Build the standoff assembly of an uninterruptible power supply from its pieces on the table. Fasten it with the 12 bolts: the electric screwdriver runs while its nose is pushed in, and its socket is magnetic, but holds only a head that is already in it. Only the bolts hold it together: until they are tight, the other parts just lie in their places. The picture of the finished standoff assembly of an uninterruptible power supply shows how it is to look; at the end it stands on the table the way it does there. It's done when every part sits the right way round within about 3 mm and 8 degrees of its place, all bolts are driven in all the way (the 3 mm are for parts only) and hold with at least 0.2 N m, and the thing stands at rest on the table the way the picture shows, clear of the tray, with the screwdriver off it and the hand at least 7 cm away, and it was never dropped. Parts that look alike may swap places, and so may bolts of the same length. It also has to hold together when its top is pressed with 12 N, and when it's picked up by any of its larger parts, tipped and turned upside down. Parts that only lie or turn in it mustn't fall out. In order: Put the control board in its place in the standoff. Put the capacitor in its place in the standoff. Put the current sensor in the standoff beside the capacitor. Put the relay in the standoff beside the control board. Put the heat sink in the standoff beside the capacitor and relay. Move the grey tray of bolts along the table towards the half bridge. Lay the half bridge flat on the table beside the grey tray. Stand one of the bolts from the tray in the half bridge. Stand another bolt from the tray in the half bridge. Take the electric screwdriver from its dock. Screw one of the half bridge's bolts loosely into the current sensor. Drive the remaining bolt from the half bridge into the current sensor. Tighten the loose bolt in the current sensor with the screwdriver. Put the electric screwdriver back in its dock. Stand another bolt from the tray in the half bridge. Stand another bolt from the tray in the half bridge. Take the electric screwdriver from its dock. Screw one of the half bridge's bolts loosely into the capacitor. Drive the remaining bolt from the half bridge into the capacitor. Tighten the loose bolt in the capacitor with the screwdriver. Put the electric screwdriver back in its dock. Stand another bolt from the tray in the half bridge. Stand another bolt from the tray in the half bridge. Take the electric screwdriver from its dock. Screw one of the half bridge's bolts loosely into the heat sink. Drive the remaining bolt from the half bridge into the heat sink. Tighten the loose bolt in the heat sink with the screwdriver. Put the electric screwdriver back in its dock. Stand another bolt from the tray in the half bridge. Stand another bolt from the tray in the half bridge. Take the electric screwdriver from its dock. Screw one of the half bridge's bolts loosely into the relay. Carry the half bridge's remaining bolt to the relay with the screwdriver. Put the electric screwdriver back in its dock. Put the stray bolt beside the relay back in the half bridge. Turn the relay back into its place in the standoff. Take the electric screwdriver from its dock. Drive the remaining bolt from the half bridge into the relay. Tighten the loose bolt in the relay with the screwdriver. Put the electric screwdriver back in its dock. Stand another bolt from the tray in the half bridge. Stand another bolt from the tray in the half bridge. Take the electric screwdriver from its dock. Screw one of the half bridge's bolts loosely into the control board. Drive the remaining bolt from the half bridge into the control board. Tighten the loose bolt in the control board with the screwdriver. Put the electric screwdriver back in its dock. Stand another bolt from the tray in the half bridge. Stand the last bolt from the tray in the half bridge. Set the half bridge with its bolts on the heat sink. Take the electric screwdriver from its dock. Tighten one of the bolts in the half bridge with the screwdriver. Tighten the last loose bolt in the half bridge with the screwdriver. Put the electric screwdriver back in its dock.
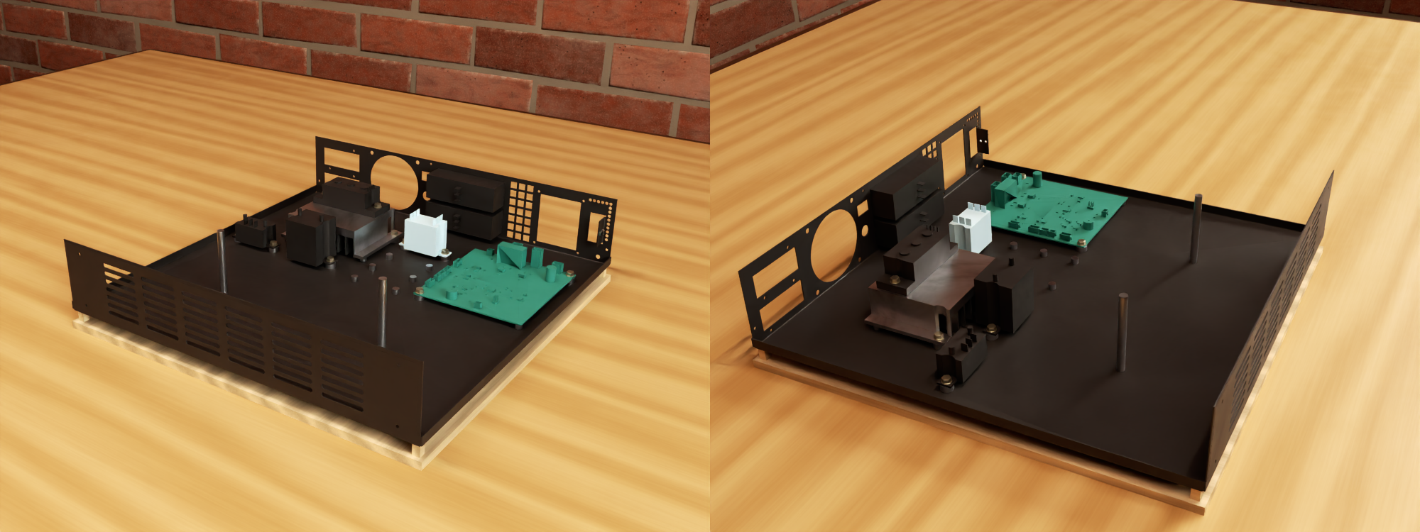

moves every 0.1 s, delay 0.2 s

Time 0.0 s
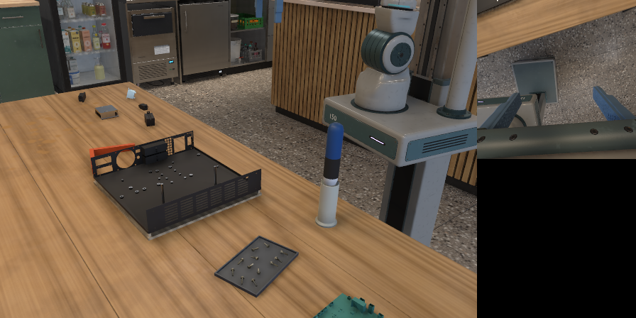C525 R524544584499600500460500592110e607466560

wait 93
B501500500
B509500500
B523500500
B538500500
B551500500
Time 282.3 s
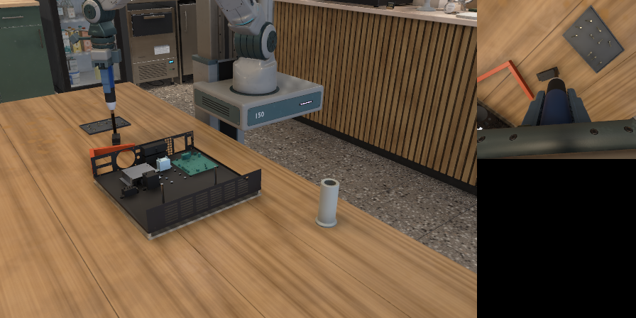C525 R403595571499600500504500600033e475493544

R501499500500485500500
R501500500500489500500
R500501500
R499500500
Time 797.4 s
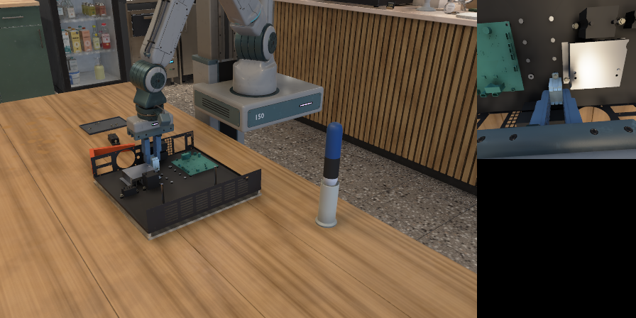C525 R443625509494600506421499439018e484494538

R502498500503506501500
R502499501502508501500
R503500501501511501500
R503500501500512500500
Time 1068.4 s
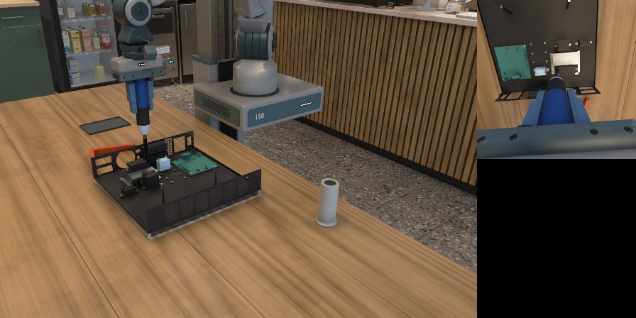C525 R442587500500600499420499440032e500482548

R498473499
R493478496
R484487489
R481497486
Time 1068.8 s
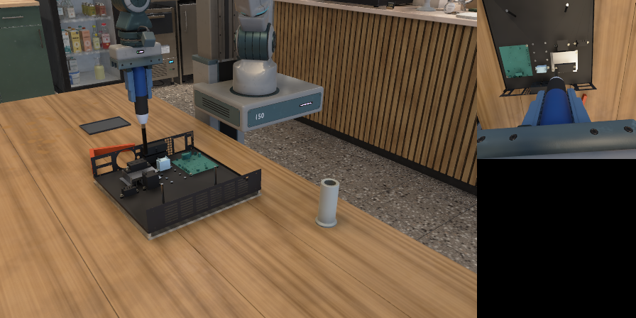C525 R441578499500600499420499440032e501480551

R487505489
R495507496
R500504500
hold
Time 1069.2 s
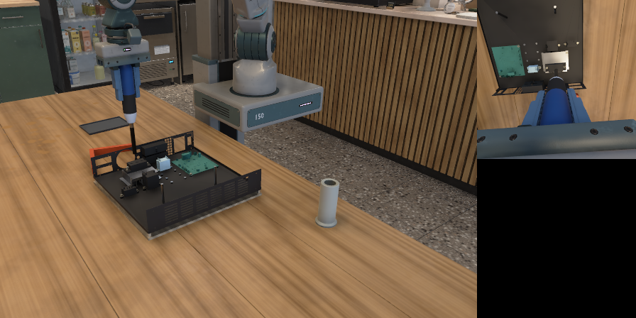C525 R436578495500600499420500440032e498483547

hold
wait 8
R499500499
R496501496
R491502493
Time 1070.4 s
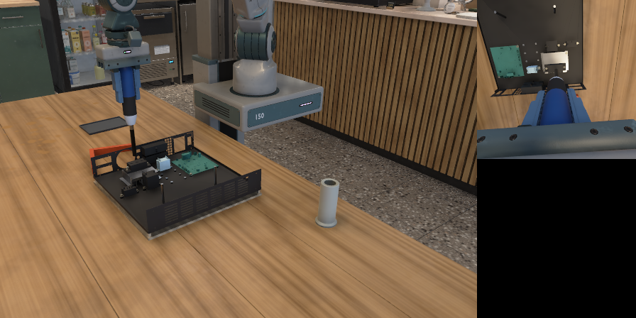C525 R436579495500600499420499440032e497483547

R487504490
R488507491
R494508495
R499508499
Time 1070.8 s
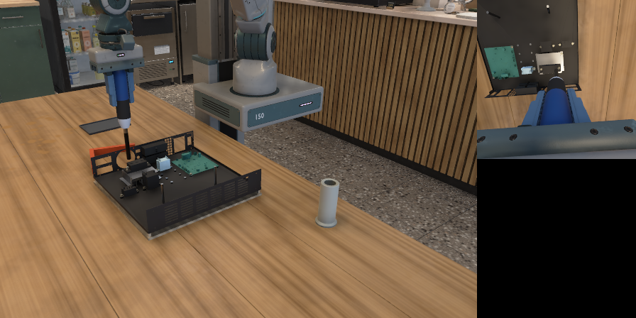C525 R432580493500600499420500440032e495485544

R501506501
R500505501
R500503500
R500503500
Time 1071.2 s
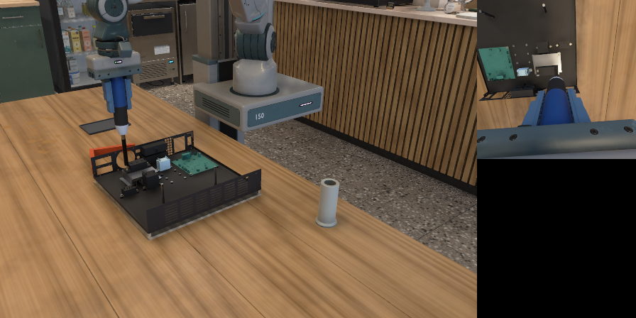C525 R431584491500600499420499440032e494487542

R500502500
R500503500
R500505500
R500505500
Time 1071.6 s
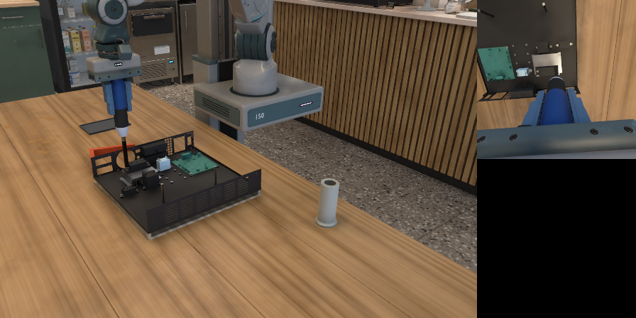C525 R431585491500600499420500440032e493488541

R499504500
hold
hold
hold
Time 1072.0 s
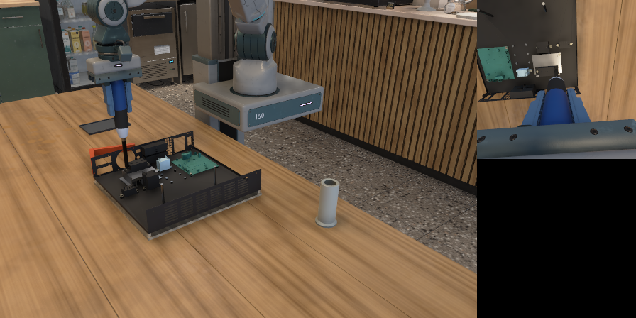C525 R431585491501600499420500440032e493488541

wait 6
R500502500
R500500500
R500498500
R499497499
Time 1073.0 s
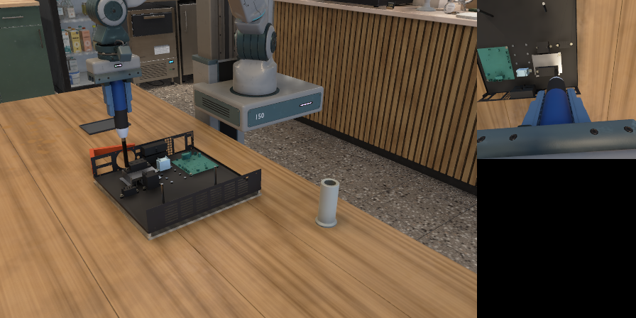C525 R431585491501600499420500440032e493488541

R500497499
R500496499
R501497500
R500499500
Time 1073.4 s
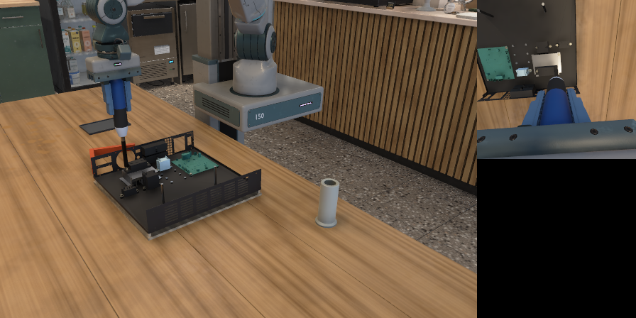C525 R430584491500600499420500440032e493488541

R500502501
R500502501
R500503500
R500503499
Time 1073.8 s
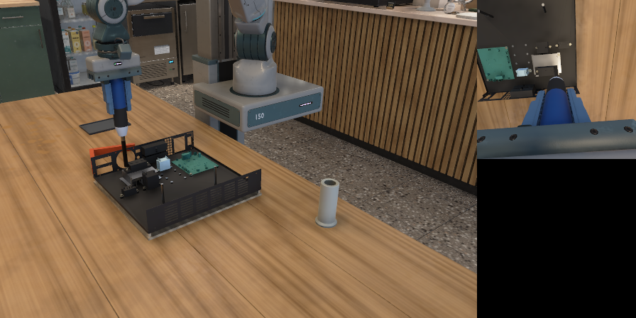C525 R431584491500600499420499440032e493488541

R500504499
R500504500
R500504500
hold
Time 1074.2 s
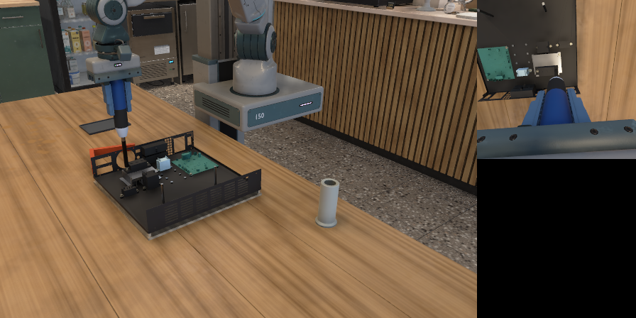C525 R431585491500600500420500440032e493488541

hold
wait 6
R501502499
hold
R500500500
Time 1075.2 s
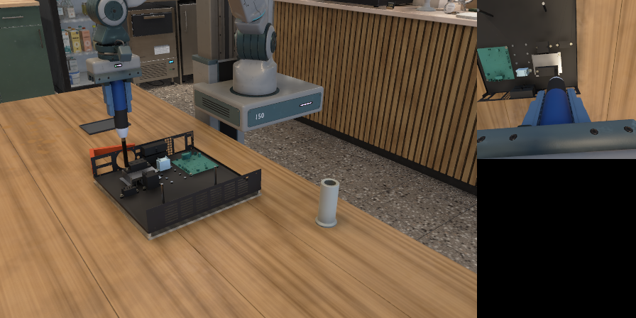C525 R431585491500600499420500440032e493488541

R500498500
R500496500
R500496499
hold
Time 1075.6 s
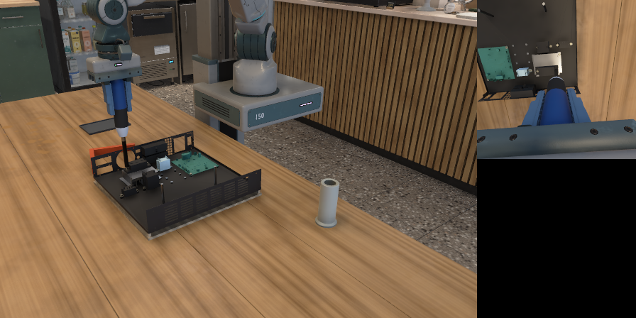C525 R431585491500600499420500440032e493488541

R500498500
R501501500
R501502500
R500503500
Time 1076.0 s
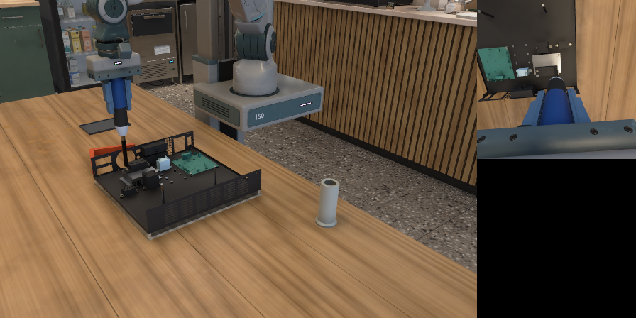C525 R431584491500600499420499440032e493488542

R500503500
R500504501
R500505500
R500504500
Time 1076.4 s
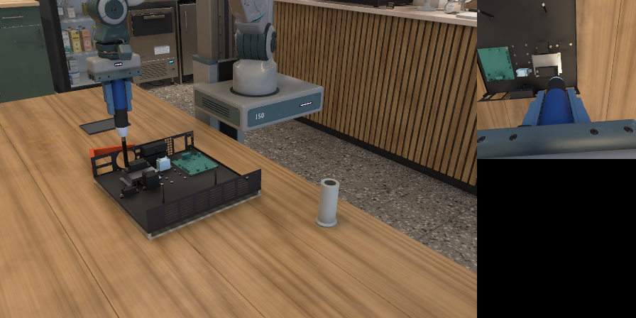C525 R431584491500600499420500440032e493488541

R500505500
R501504500
hold
hold
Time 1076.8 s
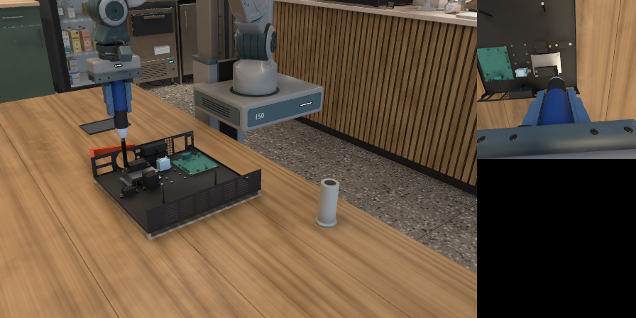C525 R431585491499600499420499440032e493488541

hold
hold
hold
hold
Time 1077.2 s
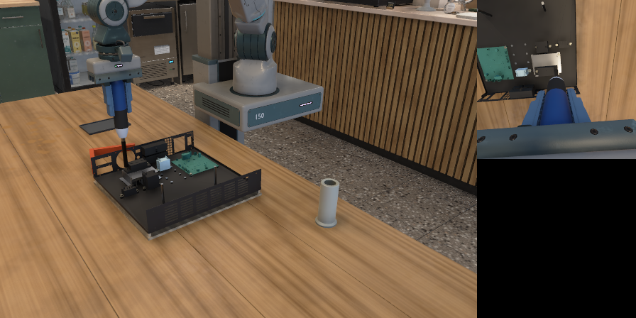C525 R431585491500600499420499440032e493488541

hold
R500503501
R500504501
hold
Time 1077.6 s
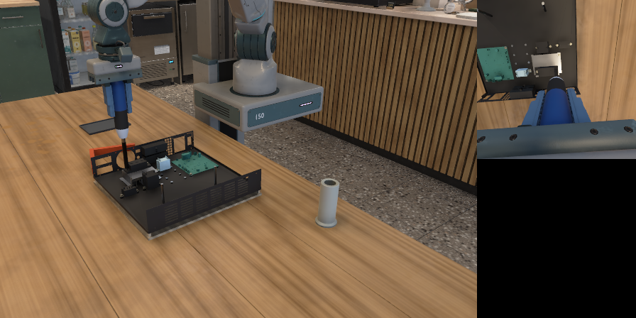C525 R431586491500600499420499440032e493488541

hold
hold
R500504500
hold
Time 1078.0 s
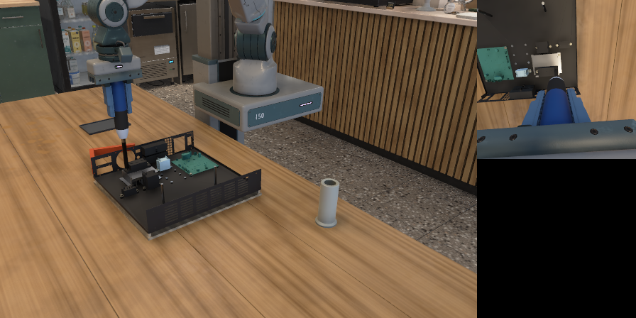C525 R431586491500600499420499440032e493488541

hold
hold
hold
hold
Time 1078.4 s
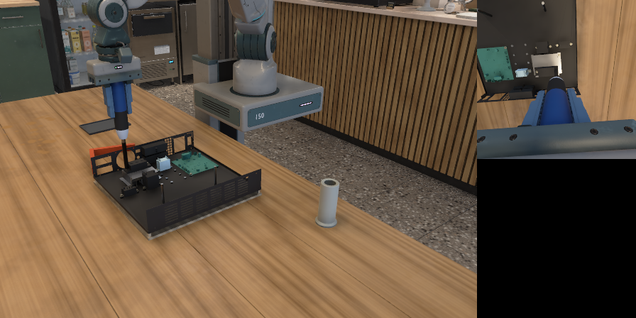C525 R431586491500600499420499440032e493488541

hold
R500504500
hold
hold
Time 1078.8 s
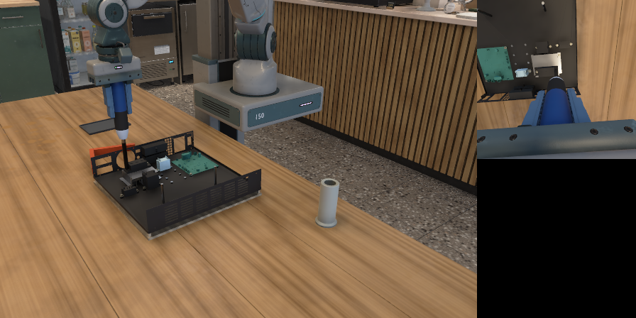C525 R431586491500600499420499440032e493488541

hold
hold
hold
hold
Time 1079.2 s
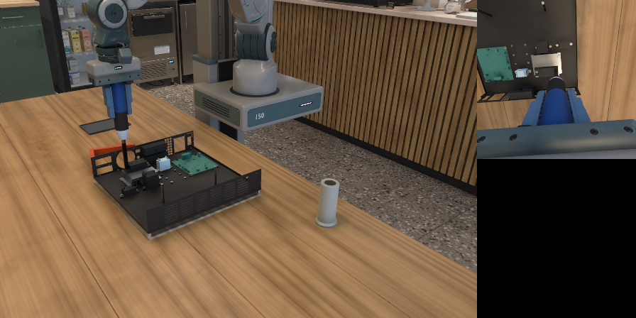C525 R431586491500600499420500440032e493488541

R500504501
hold
R500503500
R500503500
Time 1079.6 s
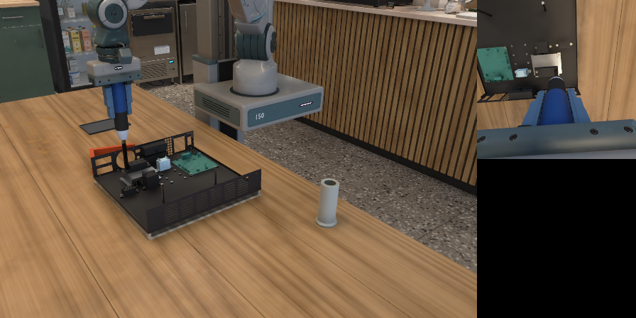C525 R431587491500600499420499440032e492488541

hold
R501504500
hold
hold
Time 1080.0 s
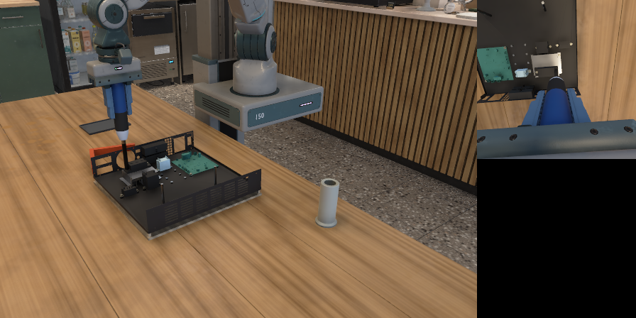C525 R431587491500600499420500440032e492488541

hold
hold
hold
hold
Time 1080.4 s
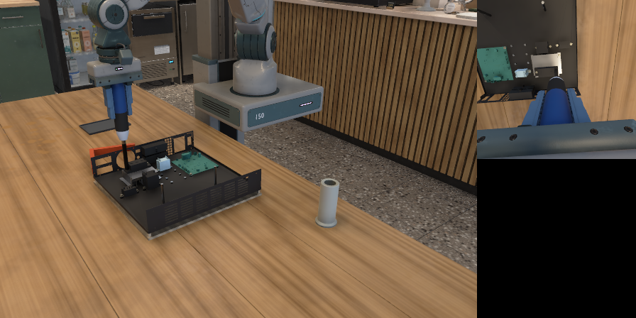C525 R431587491500600499420499440032e493488541

hold
R500504500
hold
hold
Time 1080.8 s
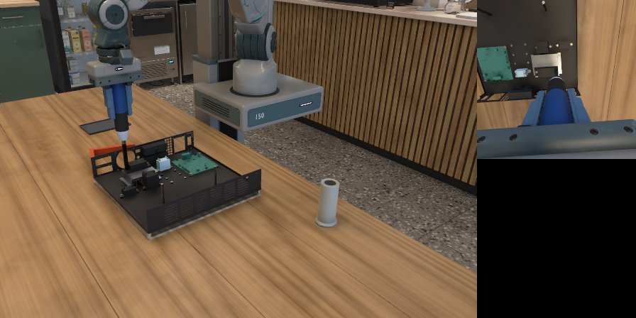C525 R431587491500600499420499440032e493488541

hold
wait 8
R500501500
R500497501
R500491501
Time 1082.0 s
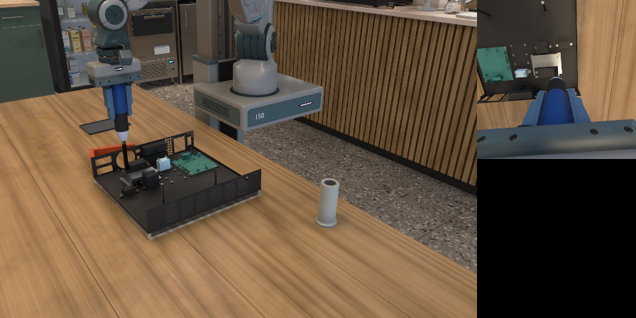C525 R431587491500600499420500440032e492489541

R501482501
R504473499
R510470496
R519471493
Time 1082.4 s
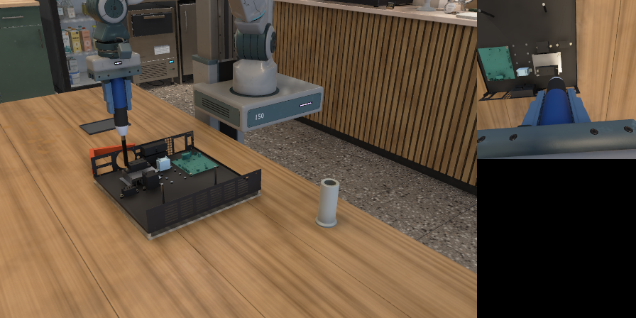C525 R431582491500600499420499440032e493487542

R530471491e521489509
R539472488
R544475485
R545478484
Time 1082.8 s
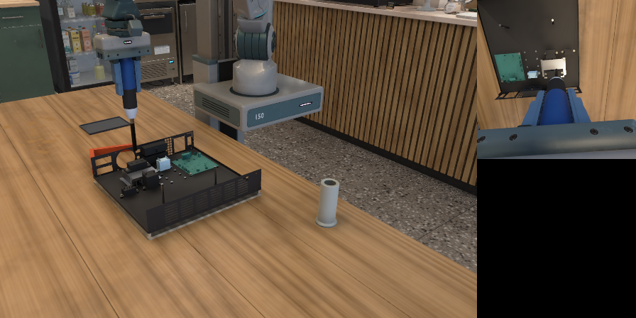C525 R440571488500600499420499440032e499483546

R547482483
R550487481
R551493481
R552497481
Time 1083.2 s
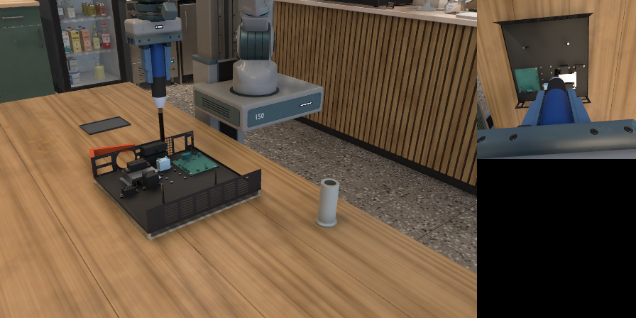C525 R459563482500600499420499440032e508479550

R553498482
R554498482
R554498483
R554499483
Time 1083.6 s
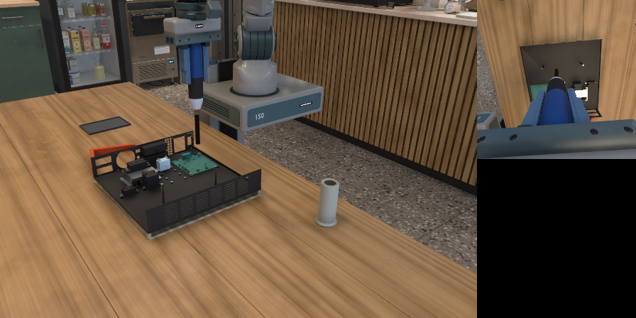C525 R480561474500600499420499440032e515478551

R554499482
R553499482
R552498482
R552498482
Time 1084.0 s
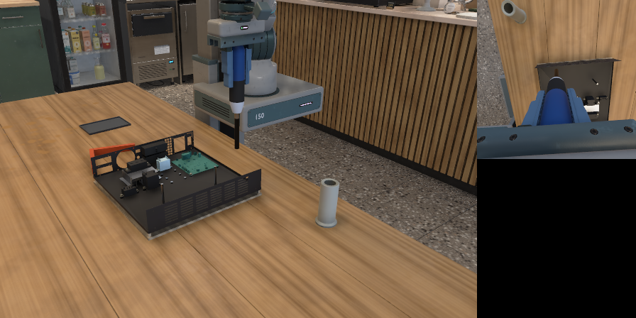C525 R500561468500600499420499440032e522479550

R551500482
R551504482
R551507482
R550509482e524517484
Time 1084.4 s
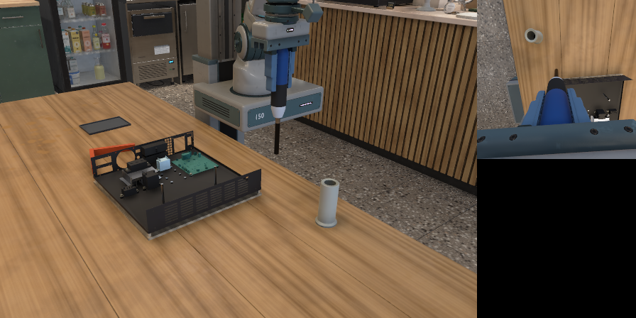C525 R521561460500600499420500440032e529482546

R550510482
R541511485
R527512490
R512510496
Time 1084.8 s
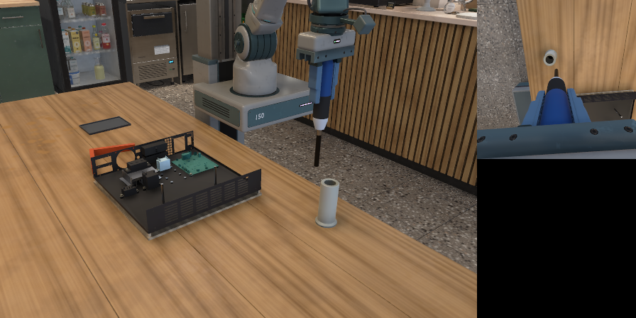C525 R544566452500600499420500440032e539489539

hold
hold
hold
hold
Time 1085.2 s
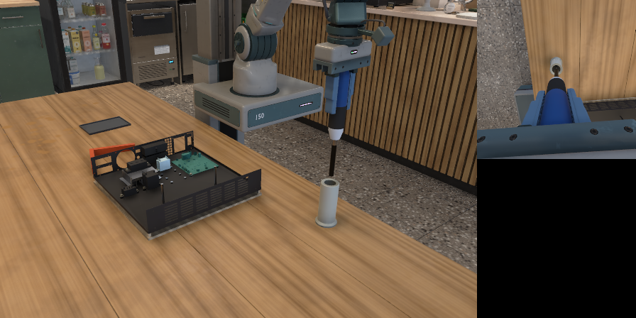C525 R549569450500600499420500440032e542493537

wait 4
R500500500
R500503501
R500509501
R500517501
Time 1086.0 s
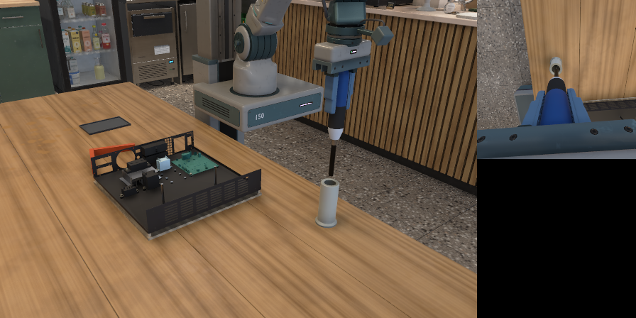C525 R549569450501600499420500440032e542493537

R500524501
R500531501
R500534500
R500533499
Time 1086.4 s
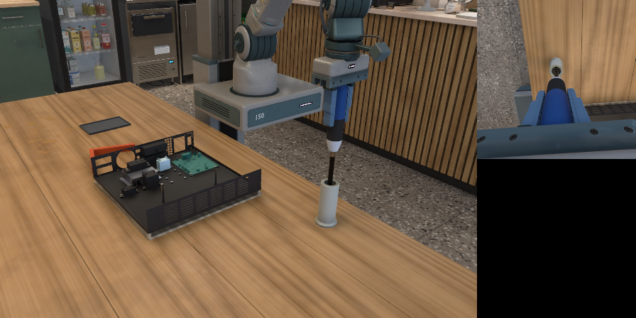C525 R549577450501600499420500440032e543494536

R500528500
R500521501
R499515501
R499511501
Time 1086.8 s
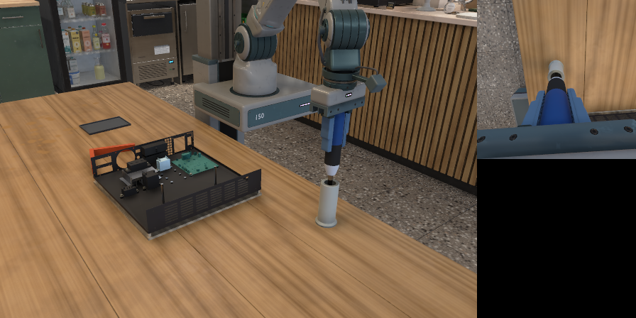C525 R549589450500600499420500440032e544498532

R500509500
R500507500
R500506501
R500504501
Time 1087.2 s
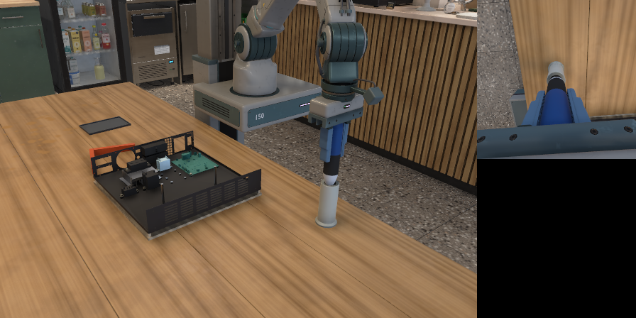C525 R549595450501600499420500440032e544499531

R500502500
hold
hold
hold
hold
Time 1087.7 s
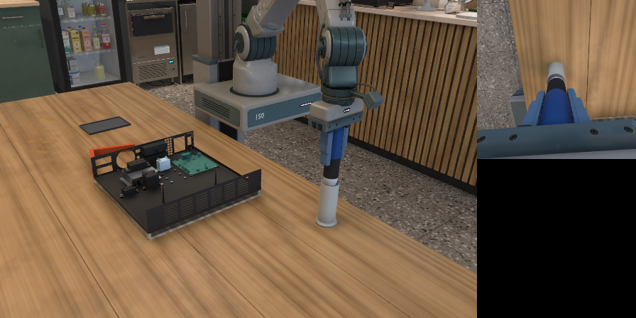C525 R549597450501600499420500440032e545500530

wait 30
R500501501500500501516
hold
hold
R500501500
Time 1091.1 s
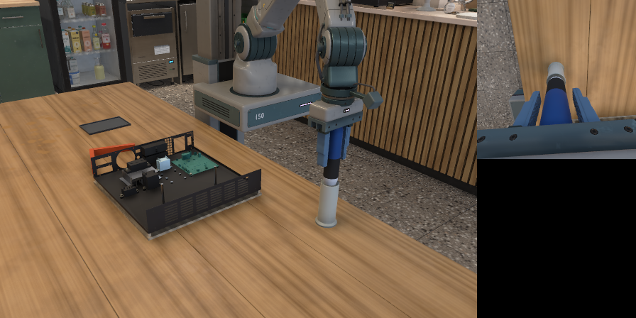C525 R549597450501600499420500440048e545500530

hold
R500497500
R500492500
R501483500
R501475500
R500470500
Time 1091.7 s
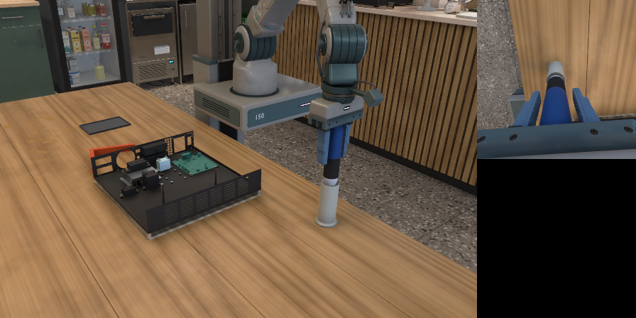C525 R549596451500600499420499440048e545500530

R499468500
R499468500
R499469500
R497471502
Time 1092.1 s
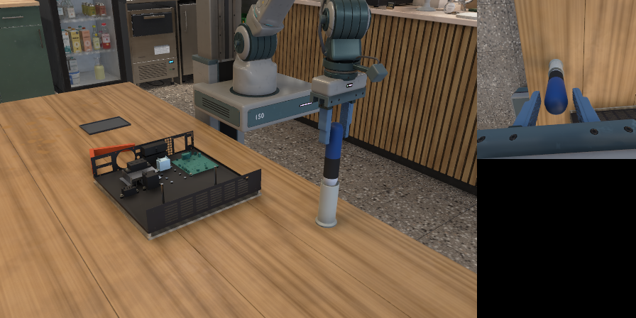C525 R549583451500600499420499440048e543496534

R495473504500502500504
R487479509500505500500
R479487514500509500507
R467496521501513500500e492484517
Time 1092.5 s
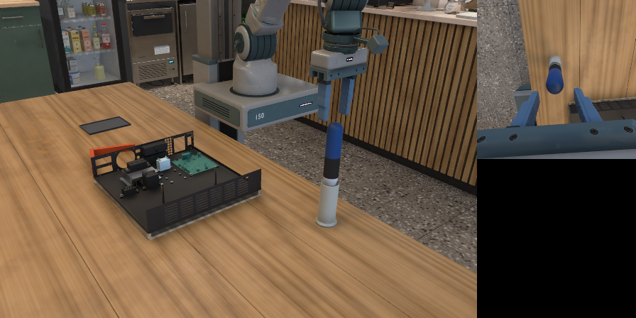C525 R548572452500600498419499441052e541492537

R459503527501516500507
R454506530500518500500
R452507530500519500507
R451508530500519500500
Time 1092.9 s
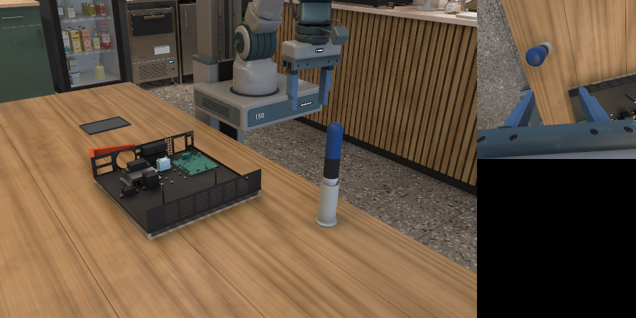C525 R536570459500600499411500455066e538486544

R451509530500519500507
R451509531500519500500
R450509531500519500507
R451509531501519500500
